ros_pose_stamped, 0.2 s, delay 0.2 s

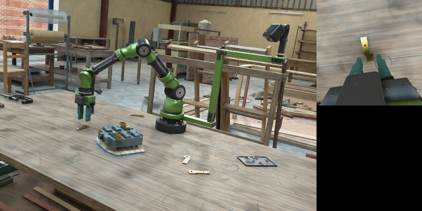R 349 -313 52, 0 0 -100, 6 -100 0, 40. Camera 1481 820 532, -83 -51 -23, -54 83 10
pose: {position: {x: 0.3487, y: -0.3127, z: 0.0523}, orientation: {x: -1.000, y: -0.028, z: -0.001, w: 0.000}}
gripper: {position: 0.0399}

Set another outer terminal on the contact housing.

pose: {position: {x: 0.3478, y: -0.3130, z: 0.0502}, orientation: {x: -1.000, y: -0.028, z: 0.000, w: -0.002}}
